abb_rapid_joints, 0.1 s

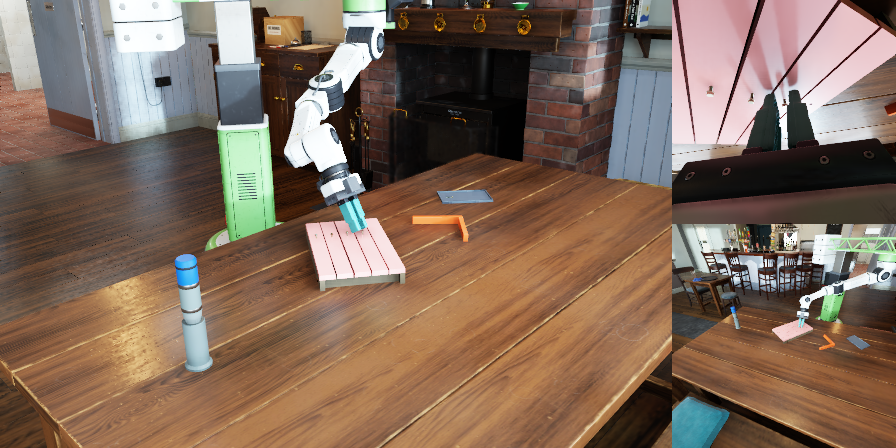R joints 122 74 -91 21 -67 56 119, 212 -734 55, 33 -40 -86, 78 63 0, 13. Torso joints 375. Base. Camera 47 -2172 625, 7 93 -36, 100 -9 -3
MoveAbsJ [121.8,73.6,-91.1,21.1,-67.1,56.0,119.1], vmax, fine, tool0;
g_MoveTo 13.1;
Set_torso [374.8];
Set_base [0.0,0.0,0.0];

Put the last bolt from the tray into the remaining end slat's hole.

MoveAbsJ [122.4,74.5,-91.6,22.9,-67.7,56.6,120.4], vmax, fine, tool0;
